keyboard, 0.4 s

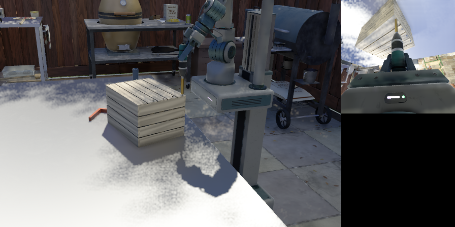R 50 305 1377, -56 83 -5, 7 -1 -100, 34. Base. Camera 662, 1 37 93, 100 -2 0

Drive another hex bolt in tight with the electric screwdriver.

> f3 w1 x34
